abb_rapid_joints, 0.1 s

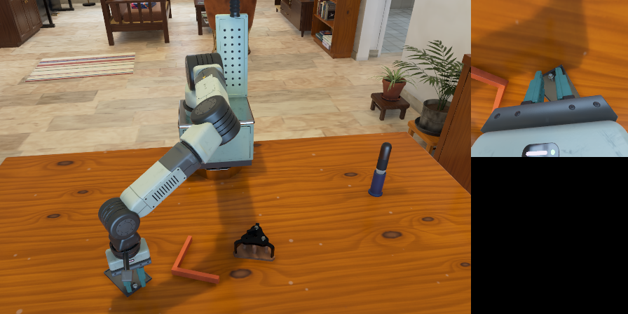R joints -8 86 -61 70 76 65 102, 553 -246 31, -1 0 -100, 34 -94 0, 25. Camera 1198 -45 817, -83 8 -55, 10 99 -1
MoveAbsJ [-7.7,86.3,-61.3,70.0,75.5,64.8,102.2], vmax, fine, tool0;
g_MoveTo 25.3;

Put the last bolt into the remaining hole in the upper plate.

MoveAbsJ [-7.4,87.0,-60.6,69.5,75.8,63.9,101.1], vmax, fine, tool0;
g_MoveTo 18.5;
